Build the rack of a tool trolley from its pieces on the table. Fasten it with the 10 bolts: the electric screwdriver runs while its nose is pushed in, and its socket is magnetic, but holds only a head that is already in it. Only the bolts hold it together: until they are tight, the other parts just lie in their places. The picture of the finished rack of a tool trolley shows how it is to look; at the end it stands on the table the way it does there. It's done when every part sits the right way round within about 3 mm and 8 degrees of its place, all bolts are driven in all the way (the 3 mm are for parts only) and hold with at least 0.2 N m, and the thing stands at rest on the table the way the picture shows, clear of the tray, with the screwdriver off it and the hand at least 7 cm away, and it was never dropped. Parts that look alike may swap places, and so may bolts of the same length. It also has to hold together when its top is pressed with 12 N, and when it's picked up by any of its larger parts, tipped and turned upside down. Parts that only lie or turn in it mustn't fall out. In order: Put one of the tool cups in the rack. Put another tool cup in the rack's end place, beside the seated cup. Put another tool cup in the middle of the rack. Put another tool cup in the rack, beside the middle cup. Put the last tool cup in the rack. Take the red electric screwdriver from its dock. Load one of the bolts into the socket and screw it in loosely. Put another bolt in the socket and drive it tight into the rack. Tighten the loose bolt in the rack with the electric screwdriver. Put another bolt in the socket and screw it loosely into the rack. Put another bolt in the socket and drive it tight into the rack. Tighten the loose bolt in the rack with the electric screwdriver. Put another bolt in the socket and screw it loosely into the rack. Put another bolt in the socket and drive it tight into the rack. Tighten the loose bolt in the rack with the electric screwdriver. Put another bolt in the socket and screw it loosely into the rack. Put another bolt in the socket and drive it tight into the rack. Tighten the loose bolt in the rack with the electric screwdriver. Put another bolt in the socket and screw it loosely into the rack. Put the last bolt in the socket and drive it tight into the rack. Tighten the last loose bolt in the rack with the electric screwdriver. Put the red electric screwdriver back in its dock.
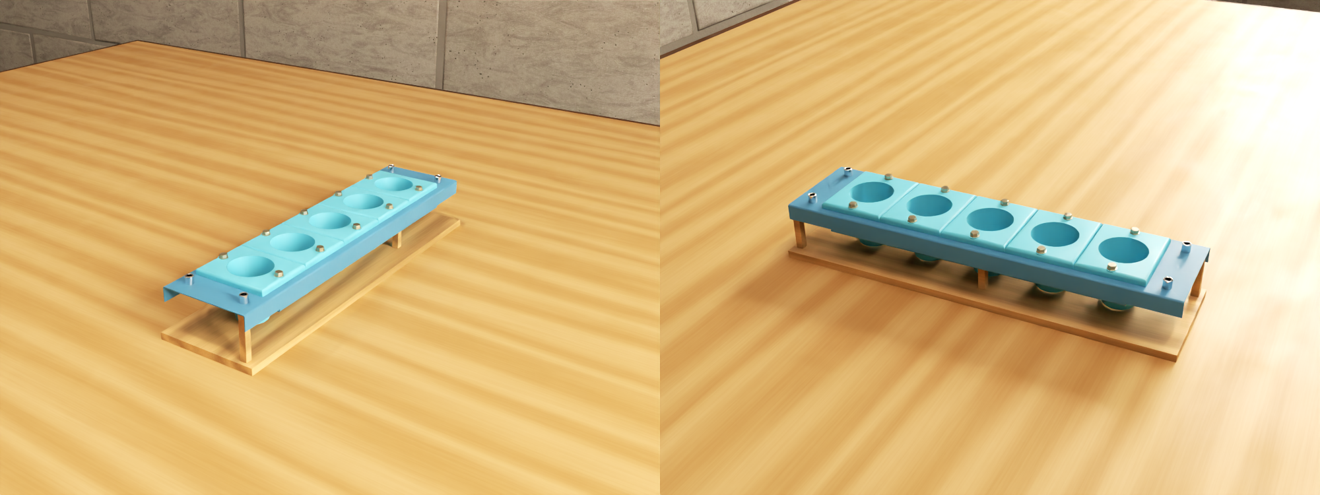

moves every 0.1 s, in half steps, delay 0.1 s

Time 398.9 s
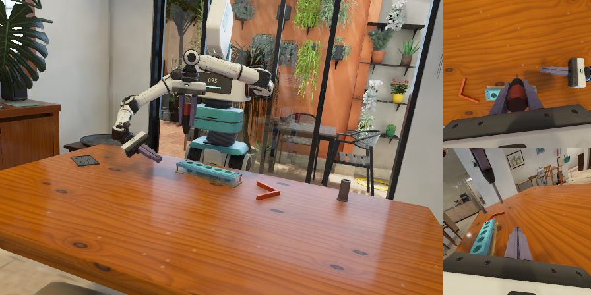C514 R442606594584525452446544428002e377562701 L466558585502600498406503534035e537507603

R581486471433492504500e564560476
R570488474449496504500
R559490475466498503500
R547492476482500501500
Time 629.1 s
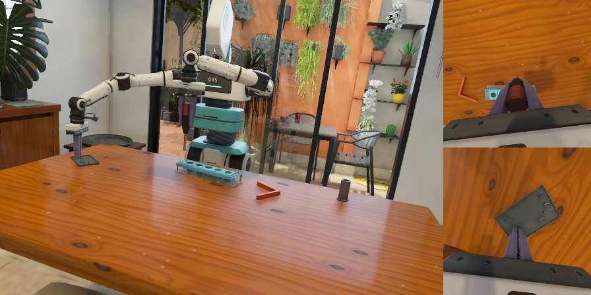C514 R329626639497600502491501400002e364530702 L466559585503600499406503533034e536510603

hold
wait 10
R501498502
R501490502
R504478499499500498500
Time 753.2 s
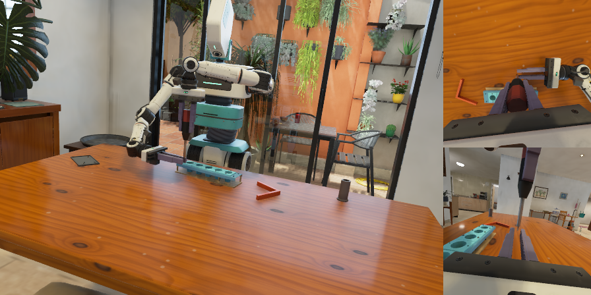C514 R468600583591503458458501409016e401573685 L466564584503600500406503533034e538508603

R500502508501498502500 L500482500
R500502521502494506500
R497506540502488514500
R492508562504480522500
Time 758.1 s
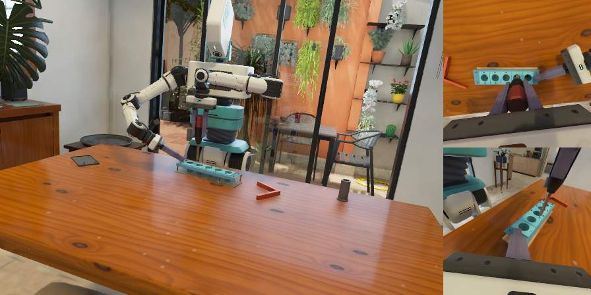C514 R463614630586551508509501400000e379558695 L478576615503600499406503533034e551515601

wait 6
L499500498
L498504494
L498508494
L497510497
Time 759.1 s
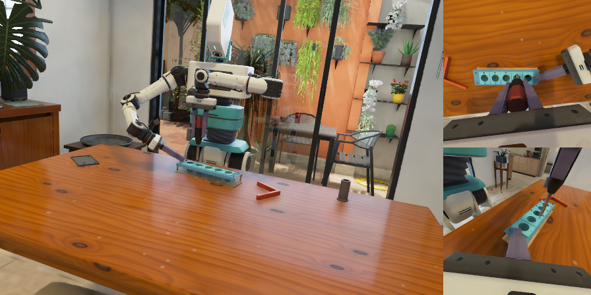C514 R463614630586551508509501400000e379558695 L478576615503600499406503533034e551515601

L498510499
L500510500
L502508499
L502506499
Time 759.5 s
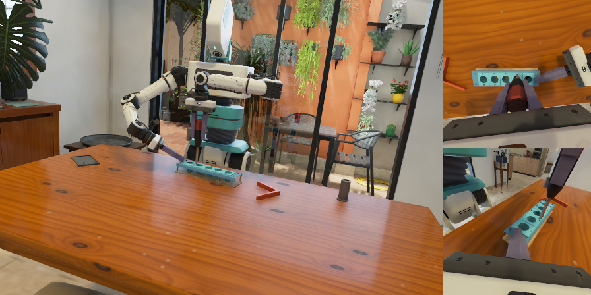C514 R463614630586551508509501400000e379558695 L478579614503600499406503533034e551517601

L500506500
L499504498
hold
L499500498
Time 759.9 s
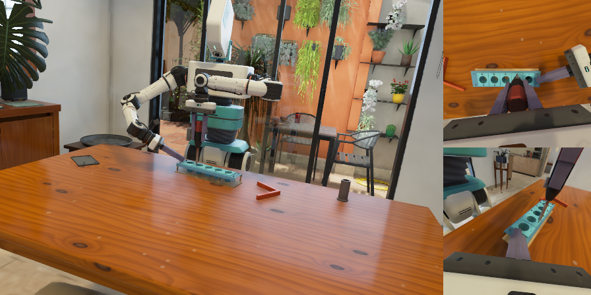C514 R463614630586551508509501400000e379558695 L478580614503600499406503533034e551517601

L502500499
L501500502
hold
L499502502
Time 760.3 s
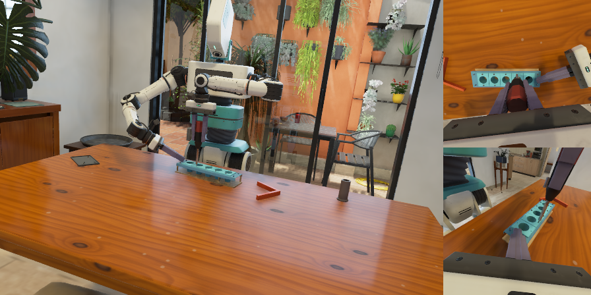C514 R463614630586551508509501400000e379558695 L478581614503600499406503533034e551518601

L498500501
L498500499
hold
L499502498
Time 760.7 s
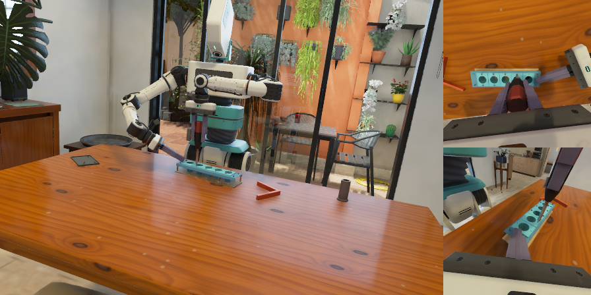C514 R463614630586551508509501400000e379558695 L478581614503600499406503533034e551518601

L500504500
L499502498
L499500498
L501500498
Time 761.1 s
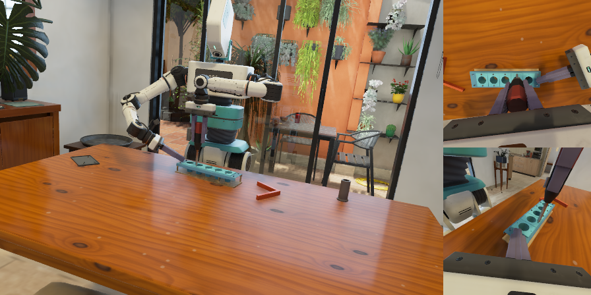C514 R463614630586551508509501400000e379558695 L478582614503600499406503533034e551518601

L502500499
L502498501
L501498502
L499500502
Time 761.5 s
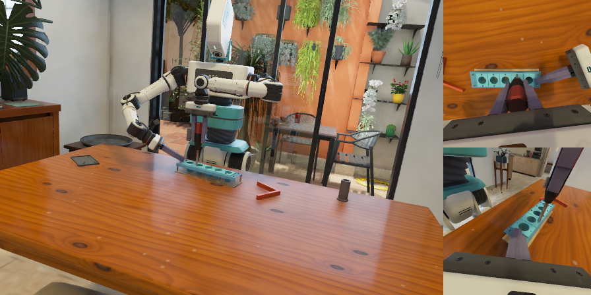C514 R463614630586551508509501400000e379558695 L478582614503600499406503533034e551518601

L496500501
hold
L499500496
hold
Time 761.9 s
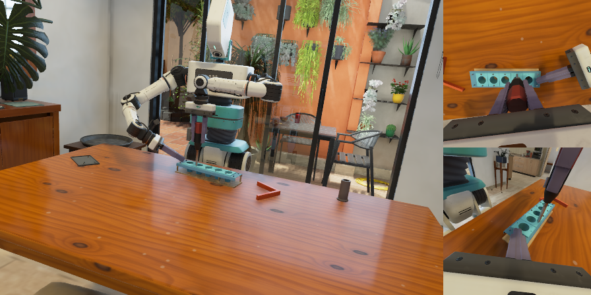C514 R463614630586551508509501400000e379558695 L478582615503600499406503533034e551518601

L501500496
L501500498
L502500499
L502500501
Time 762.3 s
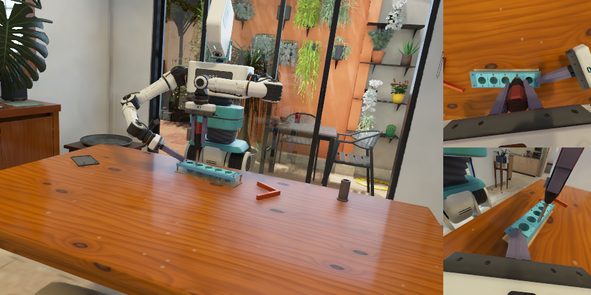C514 R463614630586551508509501400000e379558695 L478582614503600500406502533034e551519601

L501500502
hold
L498502501
hold
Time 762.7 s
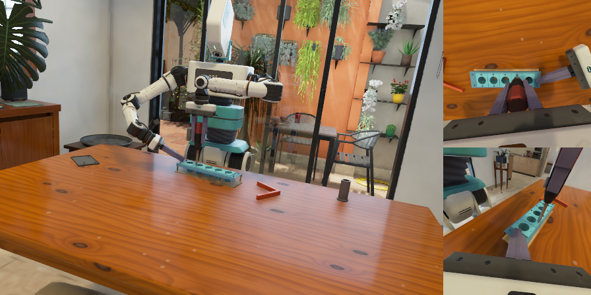C514 R463614630586551508509501400000e379558695 L478582614502600499406503533034e551519601

hold
L500504500
L500508500
L500510500
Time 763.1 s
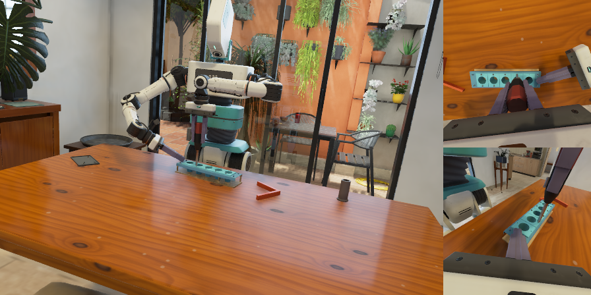C514 R463614630586551508509501400000e379558695 L478582614503600499406503533034e551519601

hold
L499508498
hold
hold
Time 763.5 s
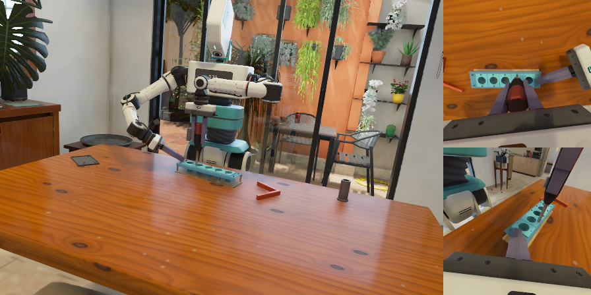C514 R463614630586551508509501400000e379558695 L478583614503600499406503533034e551519601

hold
L500508500
hold
hold
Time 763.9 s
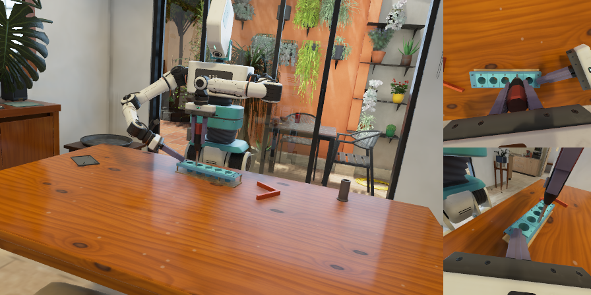C514 R463614630586551508509501400000e379558695 L478583614503600499406503533034e551519601

hold
hold
hold
L500502500
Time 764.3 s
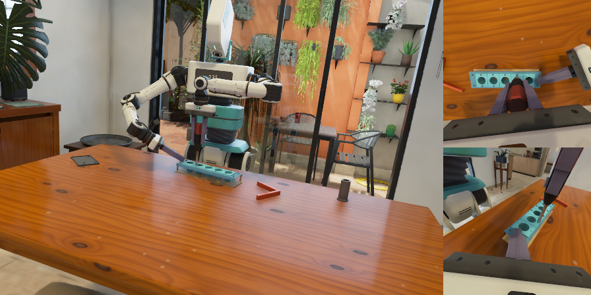C514 R463614630586551508509501400000e379558695 L478583614503600499406503533034e551519601

L500498500
L500494500
L499492498
L499488498
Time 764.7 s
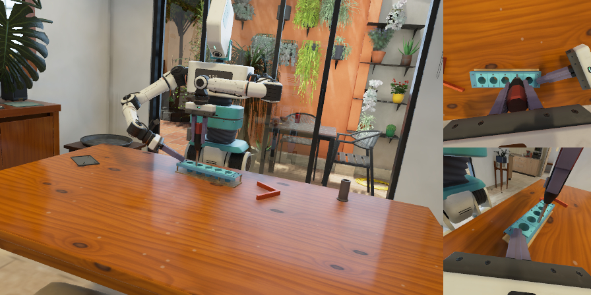C514 R463614630586551508509501400000e379558695 L478583614503600499406503533034e551519601

L499484498
L498484501
L498486501
L500486500
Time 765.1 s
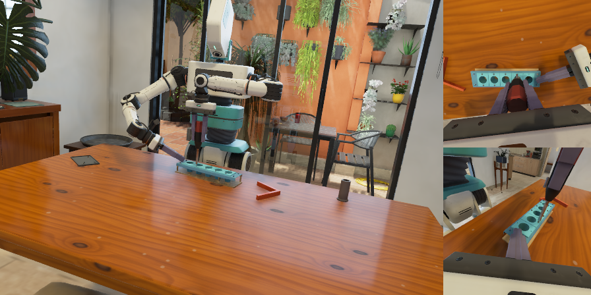C514 R463614630586551508509501400000e379558695 L478580614503600499406503533034e551518601

L500488500
L500488500
L499488498
L500488500
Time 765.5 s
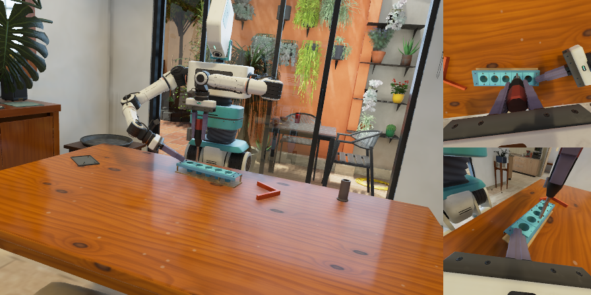C514 R463614630586551508509501400000e379558695 L478578615503600499406503533034e551516601

L501488504
L502490506
hold
hold
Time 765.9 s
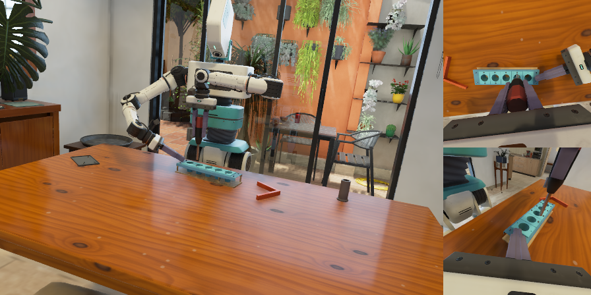C514 R463614630586551508509501400000e379558695 L478576615503600499406503533034e551515601

hold
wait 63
R497512503 L496496495
R497508503 L495492489
R497498503 L489484476
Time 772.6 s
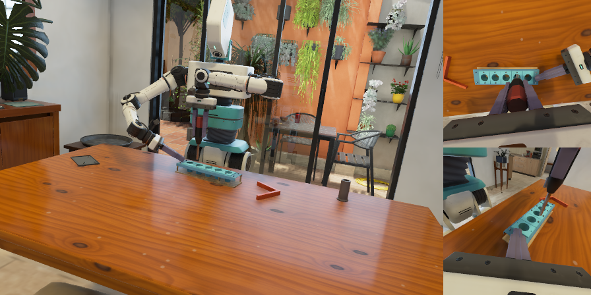C514 R463614630586551508509501400000e379558695 L478576615503600499406503533034e551515601

R499486502 L483476461
R498470499503502503500e487478499 L479466446
R491462498509506504512 L473460433
R477466498521514507500 L470458429
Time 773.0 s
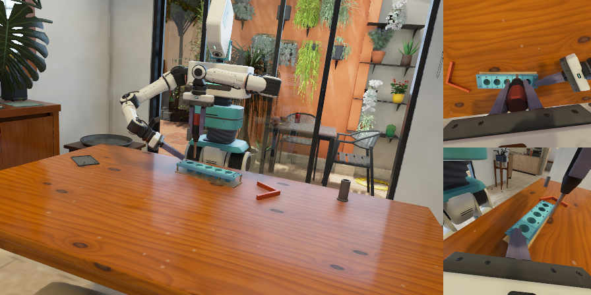C514 R462610630585553508508502400000e377555695 L475571607503600500406503533034e548513601

R462476496537524513500 L472460431
R447488496552536517500 L475462439
R436500495564544520500 L479468448
R432506494567550523500 L484476459
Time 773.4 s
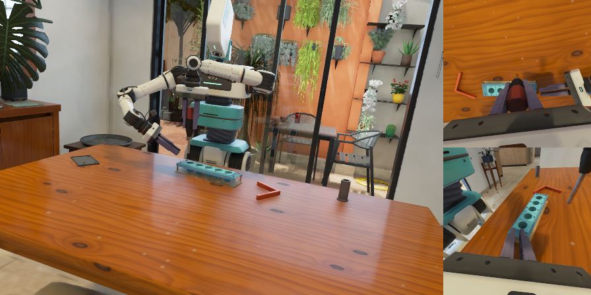C514 R454605630581558508489528405012e373548696 L469562592503600500406503533034e541508602

R433508492563552524500 L490484472
R434510494560552523500 L494490487
R430510495560556523500
R428508493560562523500
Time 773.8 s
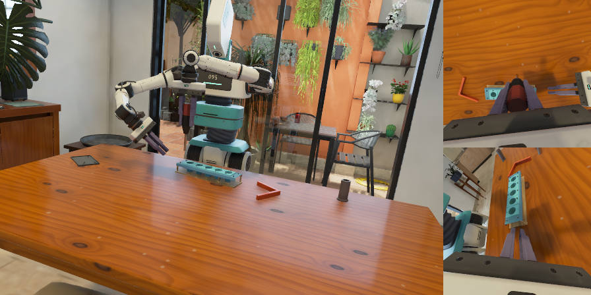C514 R438607630573567508450562440012e370541697 L466559585503600500406503533034e537506603

R428506493558564523500 L500498500
R427508491556566524500
R429506491555568524500e493468496
R428506493552570523500
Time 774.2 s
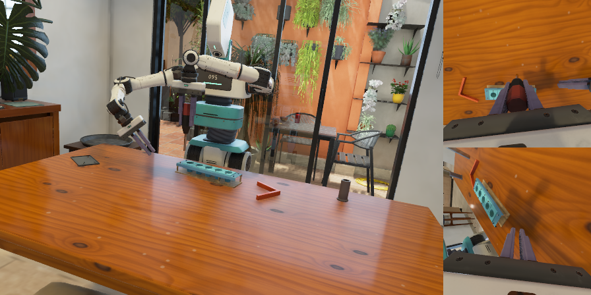C514 R424608630566575507425566494012e368535697 L466559585503600499406503533034e537506603

R425506492548572522500
R428508493546572523500
R430508495541570522500
R432506494537572521500
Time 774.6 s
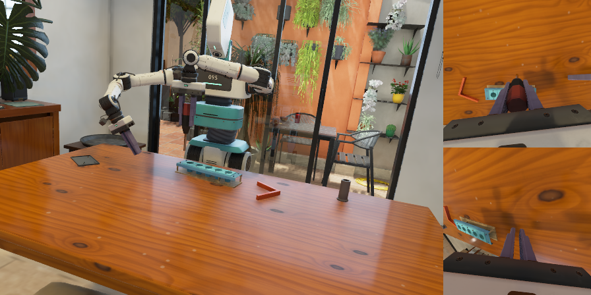C514 R407609628554584504433540563012e366530696 L466559585503600499406503533034e537506603

R428506493537576521500
R427508491535580521500
R427506491533580522500
R428506493529580521500e502480491
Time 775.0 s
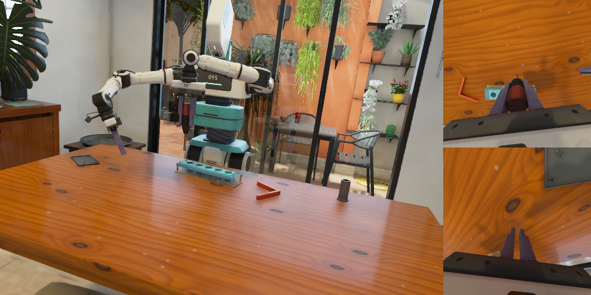C514 R392610626542591501478509597012e366526696 L466559585503600499406503533034e537506603

R432504494524578520500
R432504494522578521500
R429504493520582521500
R427504491516586520500
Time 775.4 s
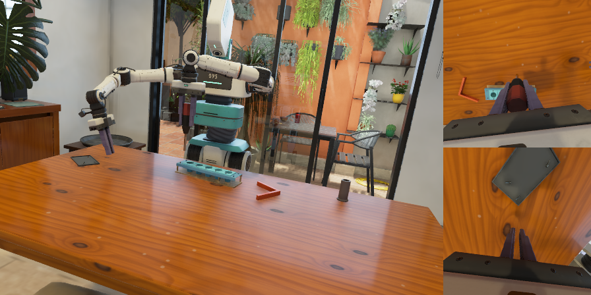C514 R379611624530595499530492595012e367523694 L466559585503600499406503533034e537506603

R426506494514586521500 L500496500
R426506494512586520500
R428506493507586519500
R436510495505576517500
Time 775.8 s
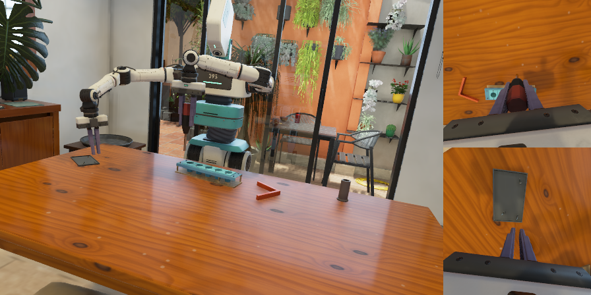C514 R361613620512599497587491549012e367522691 L466559585503600499406503533034e537506603

R449516496504562513500
R466524497501542510500
R481526497500522506500
R490522501
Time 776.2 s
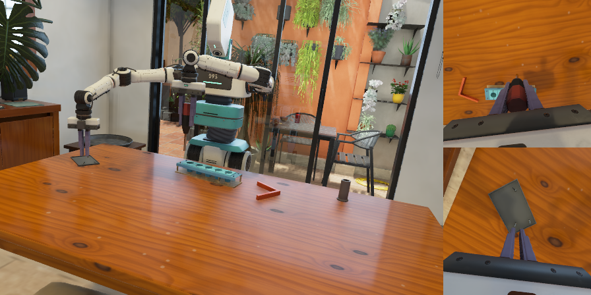C514 R348616618500600497600500503012e369523688 L466559585503600499406503533034e537506603

R498518499501502502500
R499510498
R500504500
hold
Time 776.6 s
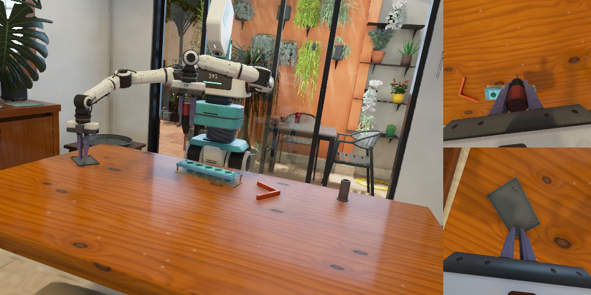C514 R347620618498600497600502499012e370525686 L466559585503600499406503533034e537506603

hold
hold
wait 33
R501500502500502500500
R501504504500506500500
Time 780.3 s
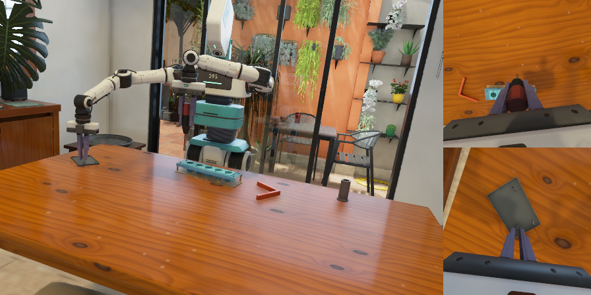C514 R347620618498600497600502499012e370525686 L466559585503600499406503533034e537506603

R500506506500512500500
R500508508500514500500
R500508508500516500500
R509510504499512498500e501486496
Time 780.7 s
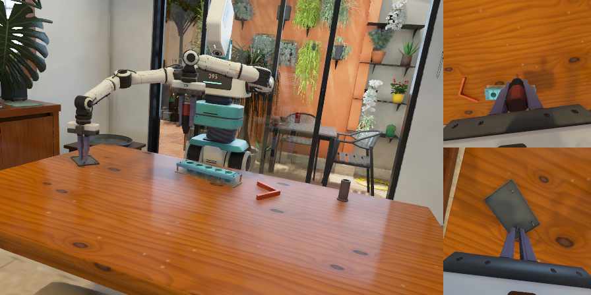C514 R347622619498600498600502490012e370526687 L466559585503600499406503533034e537506603

R511512501499508498500e505462480
R497506505500510500500e508454475
R490504507
R494506502
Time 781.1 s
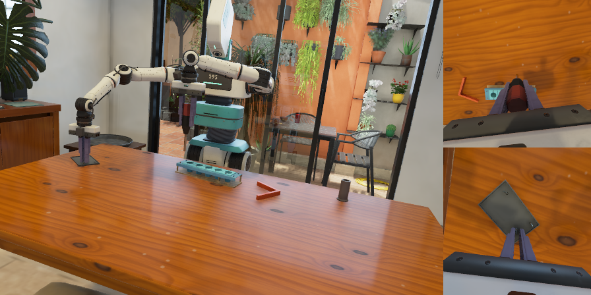C514 R347624620498600498598501482012e370520684 L466559585503600499406503533034e537506603

R499510502500500500500
R500508500
R501508502
R500506500
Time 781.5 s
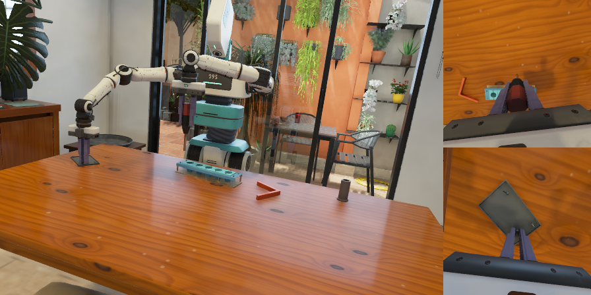C514 R347626620498600498598501482012e371520684 L466559585503600499406503533034e537506603

R500504500
hold
R498504501500500500497
hold
hold
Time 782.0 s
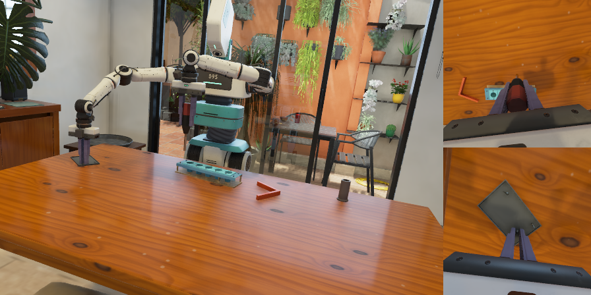C514 R347626620498600498598501482012e371521684 L466559585503600499406503533034e537506603

R502504499500500500497
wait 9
R500502500
R500498500
R501492502
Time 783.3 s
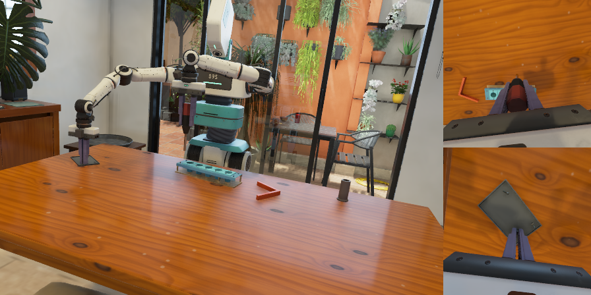C514 R347626620498600498598501482006e371521683 L466559585503600499406503533034e537506603

R500488506
R499492511
R499500511
R498506507
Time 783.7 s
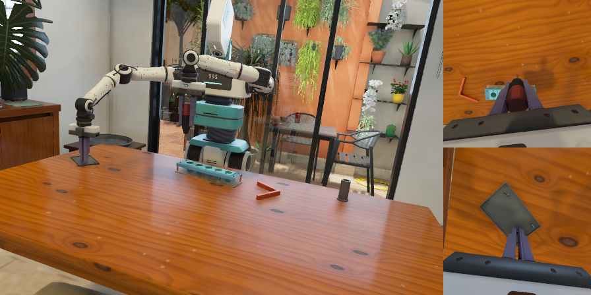C514 R347624622498600498598501482006e370519685 L466559585503600499406503533034e537506603

R499508502
R500506500
R502504499
R500502500500500500506
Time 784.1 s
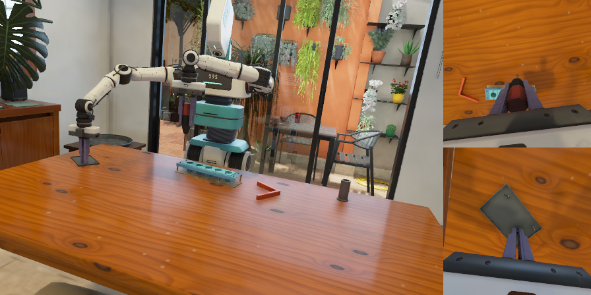C514 R346626622498600497598501482006e370520686 L466559585503600499406503533034e537506603

hold
hold
hold
hold
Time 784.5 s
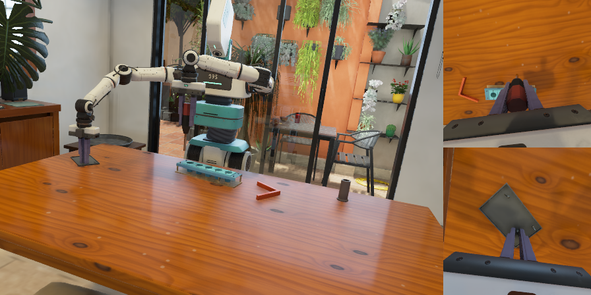C514 R346626622498600497598501482012e370520685 L466559585503600499406503533034e537506603

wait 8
R501498498
R500496492
R499498488
R499502490
R498504494
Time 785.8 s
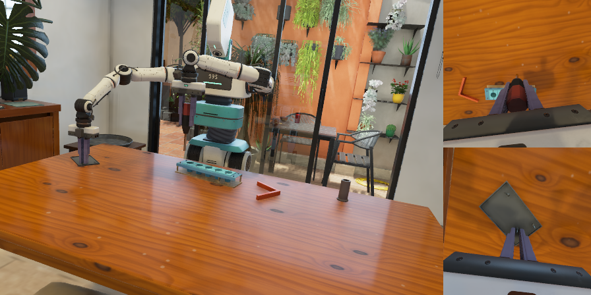C514 R346626621498600498598501482012e371520684 L466559585503600499406503533034e537506603

hold
R499504498
R499504498500500500488
hold
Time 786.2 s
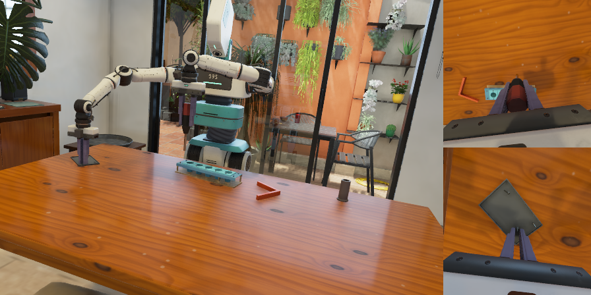C514 R346626620498600498598501482012e371521683 L466559585503600499406503533034e537506603

R500504500
hold
hold
hold
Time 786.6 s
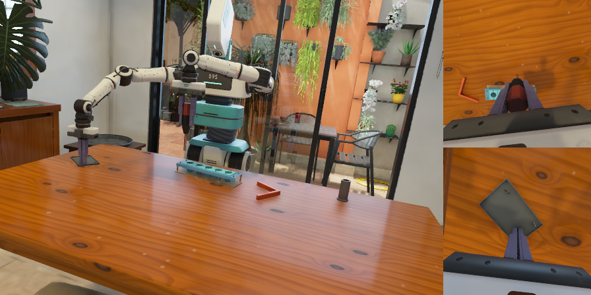C514 R346626620498600498598501482002e371521683 L466559585503600499406503533034e537506603

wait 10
R501502502
R500496500
R500486500500498500500
R506472498498494499500
